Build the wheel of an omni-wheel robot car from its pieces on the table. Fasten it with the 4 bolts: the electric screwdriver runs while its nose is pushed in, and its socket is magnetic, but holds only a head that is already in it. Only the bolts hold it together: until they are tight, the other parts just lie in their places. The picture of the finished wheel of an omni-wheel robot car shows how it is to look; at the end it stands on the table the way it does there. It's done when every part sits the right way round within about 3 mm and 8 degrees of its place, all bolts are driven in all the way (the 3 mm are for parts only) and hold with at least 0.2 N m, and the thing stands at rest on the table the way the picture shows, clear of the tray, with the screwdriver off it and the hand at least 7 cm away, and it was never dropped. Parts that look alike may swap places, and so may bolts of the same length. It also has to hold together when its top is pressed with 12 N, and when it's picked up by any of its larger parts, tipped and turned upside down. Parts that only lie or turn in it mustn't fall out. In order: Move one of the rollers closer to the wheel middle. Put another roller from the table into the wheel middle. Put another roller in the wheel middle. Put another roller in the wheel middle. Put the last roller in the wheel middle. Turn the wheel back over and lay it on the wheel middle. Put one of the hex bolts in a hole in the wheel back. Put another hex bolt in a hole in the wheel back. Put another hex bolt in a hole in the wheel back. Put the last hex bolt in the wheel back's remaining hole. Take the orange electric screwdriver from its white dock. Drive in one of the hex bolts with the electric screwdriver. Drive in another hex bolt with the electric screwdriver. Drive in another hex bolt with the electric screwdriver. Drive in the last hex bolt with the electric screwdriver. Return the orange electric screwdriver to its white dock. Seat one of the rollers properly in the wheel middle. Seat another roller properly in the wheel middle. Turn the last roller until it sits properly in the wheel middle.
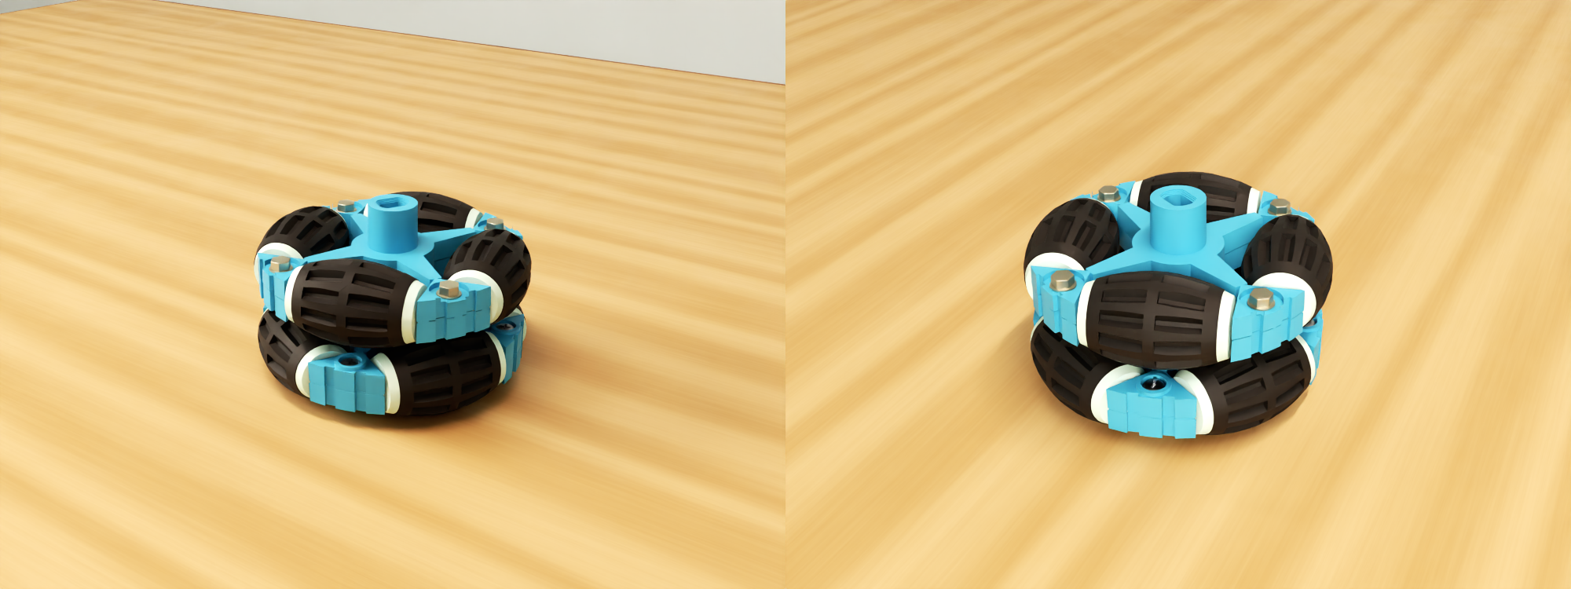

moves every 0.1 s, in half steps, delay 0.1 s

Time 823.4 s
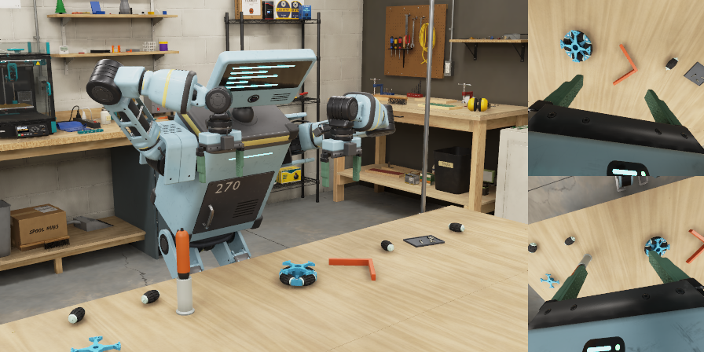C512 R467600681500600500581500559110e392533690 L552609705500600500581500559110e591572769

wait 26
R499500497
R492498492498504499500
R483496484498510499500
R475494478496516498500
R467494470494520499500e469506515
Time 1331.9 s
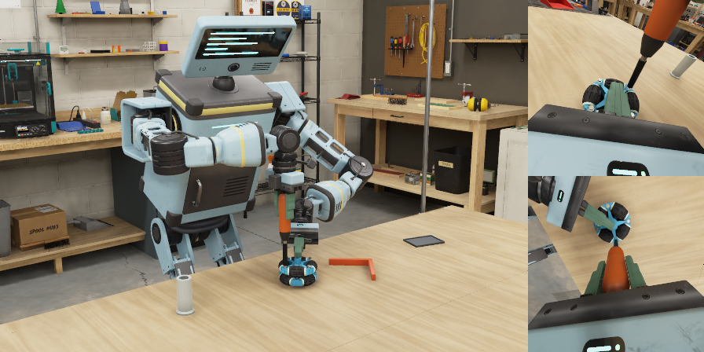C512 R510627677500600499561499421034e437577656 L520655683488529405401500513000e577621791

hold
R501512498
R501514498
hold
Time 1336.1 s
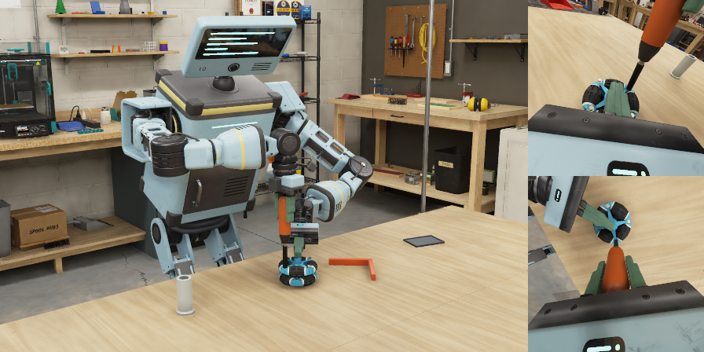C512 R510628677500600499562499421034e437578656 L520655683488529405401500513000e577621791

hold
hold
hold
hold
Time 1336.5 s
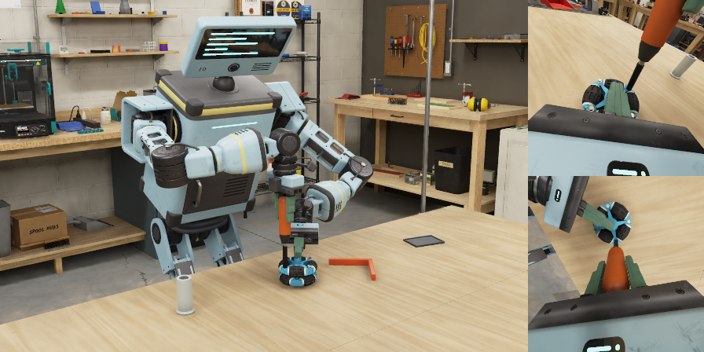C512 R510628677500600499561499421034e437585657 L520655683488529405401500513000e577621791

hold
R500502500
R500484500
R501462498
R503440499e503448497
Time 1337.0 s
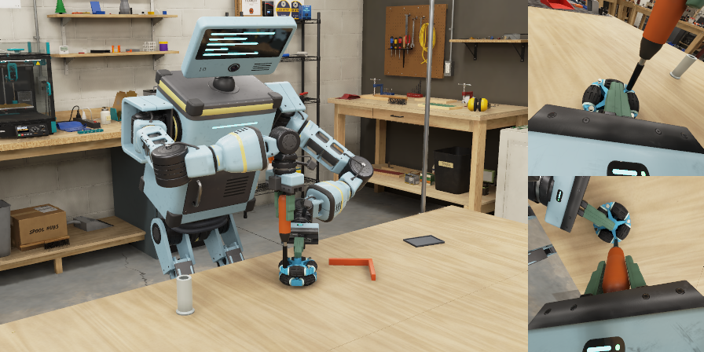C512 R510627677500600499561499421034e437584657 L520655683488529405401500513000e577621791

R505426504e507432499
R510418507e512424503
R525426518
R544438530e547442523
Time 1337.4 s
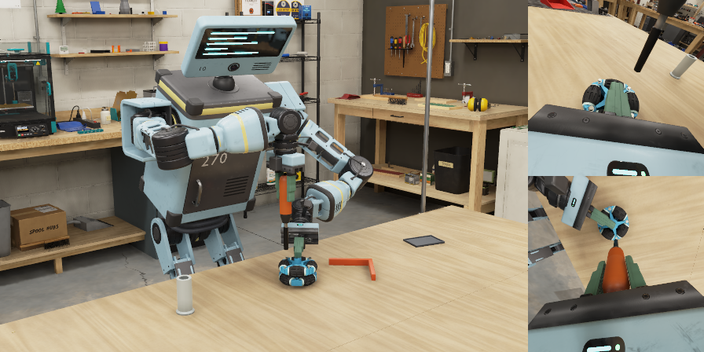C512 R511612678500600499561499421034e439571657 L520655683488529405401500513000e577621791

R560466542e560446533
R569496548
R558530543
R540556528
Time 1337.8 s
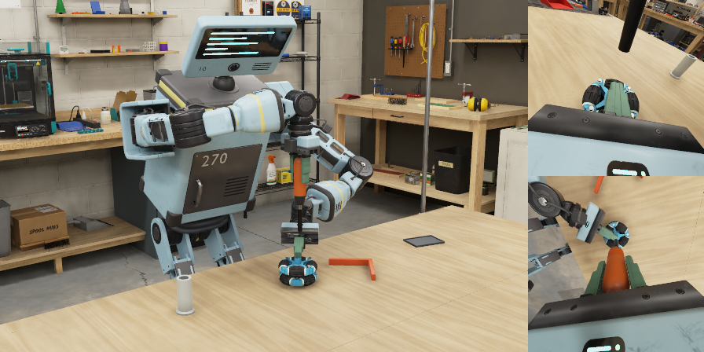C512 R523604687500600499561499421034e451561663 L520655683488529405401500513000e577621791

R522566514
R509564504
R502554501
R500540500
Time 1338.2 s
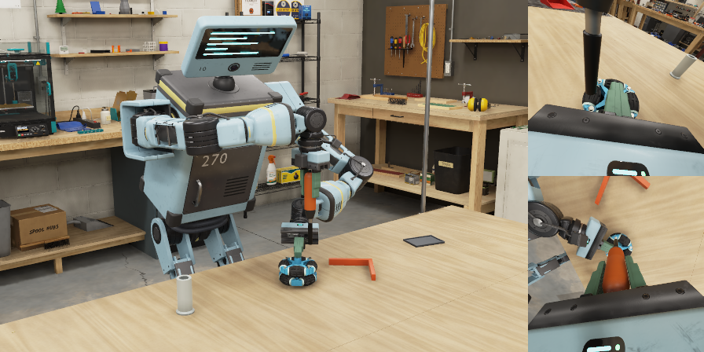C512 R529617691500600499561499421034e457568666 L520655683488529405401500513000e577621791

R499524497
hold
hold
hold
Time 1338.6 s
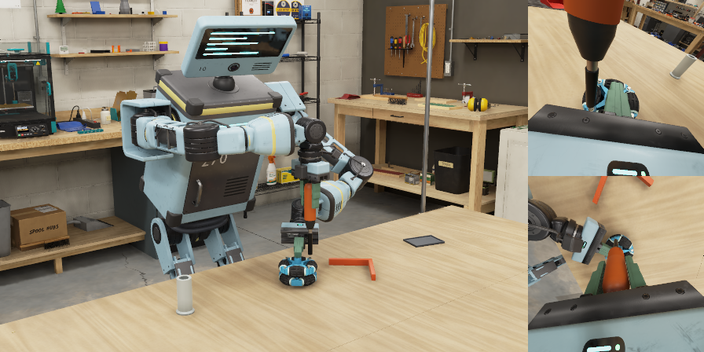C512 R528623691500600499561499421034e456571666 L520655683488529405401500513000e577621791

hold
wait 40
R503502499
R503508499501500503500
R503512499
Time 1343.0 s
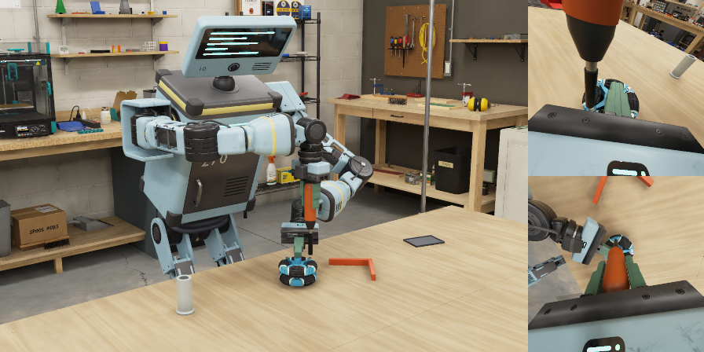C512 R529623691500600499561499421034e457571666 L520655683488529405401500513000e577621791

R501512498
R501512498
R500512500
R500516500
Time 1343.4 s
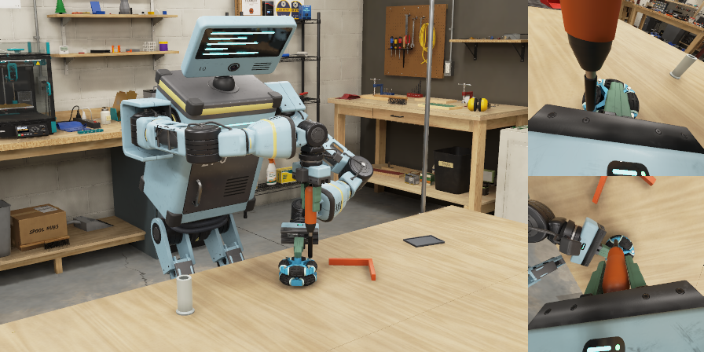C512 R529625691499600499561500421034e457572666 L520655683488529405401500513000e577621791

hold
R499512497
R499514497
R501514498
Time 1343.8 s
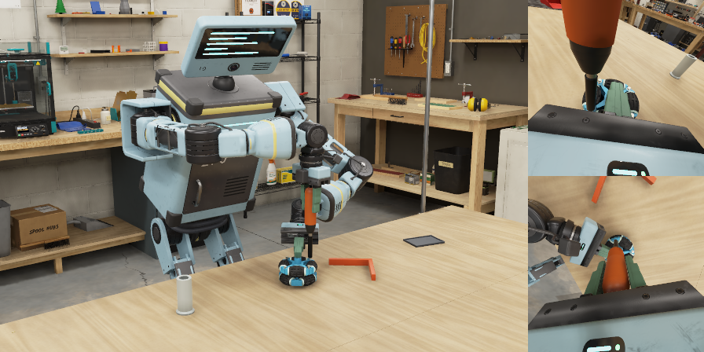C512 R529626691499600499561500421034e457573666 L520655683488529405401500513000e577621791

R501510498
R500512500
R500514500
hold
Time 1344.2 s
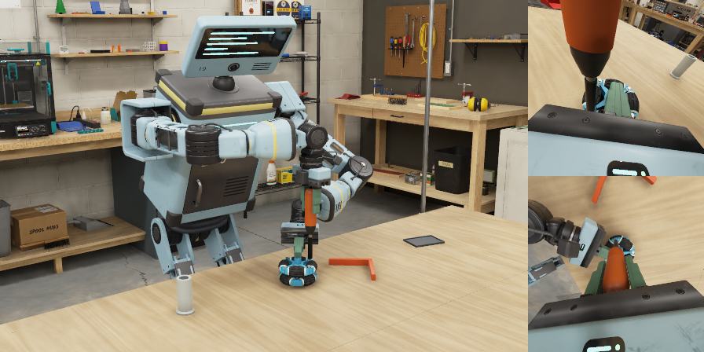C512 R529627692499600499561499421034e457573666 L520655683488529405401500513000e577621791

R501514498
hold
R499514497
R499516497
